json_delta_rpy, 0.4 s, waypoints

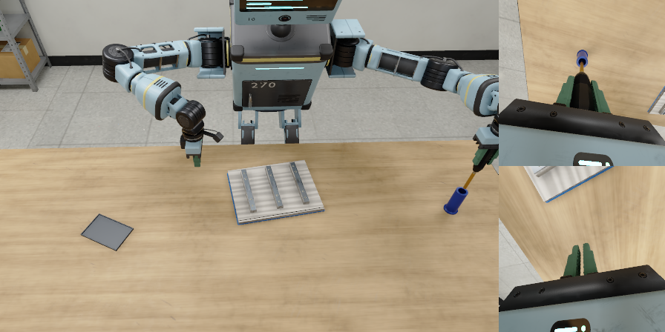R 415 -297 912, 0 0 -100, 100 -3 0, 7. L 540 605 1017, -2 1 -100, 0 -100 -1, 29. Base. Camera 1340 -156 1871, -68 3 -73, 4 100 0

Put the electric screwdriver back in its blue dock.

{"right": {"position": {"x": 0.1, "y": 0.2, "z": 0.0}, "grip": 0.08}, "left": {"position": {"x": -0.2, "y": -0.9, "z": -67.1}, "rotation": {"roll": 0.1, "pitch": 0.0, "yaw": 0.0}, "grip": 0.00}}
